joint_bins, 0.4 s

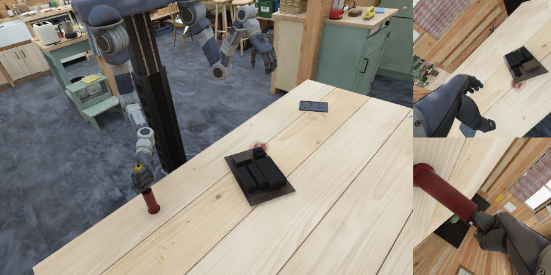R joints -23 -5 39 85 -95 -22 9, 487 -469 934, 25 -97 -6, 96 26 -8, 0, tips 35 64 103, 20 39 76, 6 32 68, -9 30 66, -20 32 69. L joints 20 29 1 119 19 -114 -17, 445 268 1083, 0 0 -100, -98 17 0, 82, tips 15 2 124, 21 -95 125, 4 -95 125, -13 -96 122, -28 -96 106. Torso joints 677. Base. Camera 1111 -580 1562, -63 47 -62, 66 74 -12

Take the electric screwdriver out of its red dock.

132 128 126 157 198 126 52 0 129 129 126 128 127 126 128 129 129 128 128 128 128 128 126 128 128 128 128 128 128 128 218 128 128 128 128 128 128 128 128 128 128 128 128 128 128 128 128 128 128 128
